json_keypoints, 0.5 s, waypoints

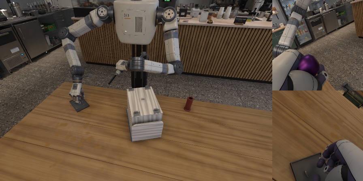R 473 -319 40, -1 9 -100, 100 7 0, 6, tips 18 32 106, 18 62 108, 6 44 74, -10 40 66, -21 39 59. L 318 -38 238, -45 -21 -87, 26 90 -36, 0, tips 36 -64 103, 20 -34 73, 6 -34 71, -9 -31 64, -21 -30 62. Base. Camera 1103 223 712, -77 -16 -62, -21 98 0
{"right": {"points": [474.7, -328.9, 159.1, 460.7, -319.4, 39.6, 486.3, -317.7, 39.5], "thumb": [17.6, 32.1, 106.3], "index": [18.3, 62.0, 108.2], "middle": [6.4, 43.6, 74.4], "ring": [-9.7, 39.7, 66.4], "little": [-21.2, 39.3, 59.2]}, "left": {"points": [371.4, -12.4, 342.3, 320.2, -29.2, 234.6, 315.0, -47.1, 241.7], "thumb": [36.3, -63.8, 102.7], "index": [19.6, -34.4, 72.7], "middle": [5.6, -33.7, 71.5], "ring": [-9.0, -31.2, 64.3], "little": [-21.1, -30.4, 61.9]}, "base": [0.0, 0.0, 0.000]}

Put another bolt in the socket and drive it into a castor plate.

{"right": {"points": [475.5, -325.2, 137.5, 461.5, -315.7, 18.0, 487.0, -314.0, 17.9], "thumb": [17.6, 32.0, 106.4], "index": [17.8, 61.8, 107.6], "middle": [6.4, 43.7, 74.7], "ring": [-9.7, 39.7, 66.5], "little": [-21.3, 39.4, 59.3]}, "left": {"points": [370.7, -11.9, 343.5, 320.2, -28.8, 235.5, 315.0, -46.8, 242.6], "thumb": [34.1, -73.6, 96.6], "index": [21.3, -42.4, 54.7], "middle": [7.3, -44.6, 54.4], "ring": [-10.1, -42.0, 55.0], "little": [-21.3, -39.3, 47.0]}}
